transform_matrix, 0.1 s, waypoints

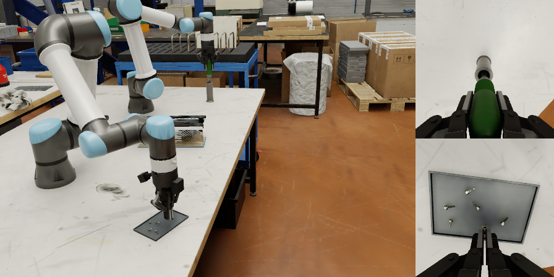R 593 -630 49, -1 0 -100, 29 96 0, 2. L 417 630 212, 1 0 -100, 87 50 1, 30. Camera 982 -1584 703, -24 89 -38, 97 24 -4
right matrix: -0.958 0.287 -0.006 0.593 0.287 0.958 0.002 -0.630 0.006 0.000 -1.000 0.049; gripper: 0.002
left matrix: -0.497 0.868 0.009 0.417 0.868 0.497 0.003 0.630 -0.002 0.009 -1.000 0.212; gripper: 0.030

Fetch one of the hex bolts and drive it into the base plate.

right matrix: -0.927 0.371 -0.052 0.592 0.369 0.928 0.043 -0.576 0.065 0.021 -0.998 0.066; gripper: 0.000
left matrix: -0.497 0.868 0.010 0.419 0.868 0.497 0.005 0.621 -0.001 0.011 -1.000 0.294; gripper: 0.000
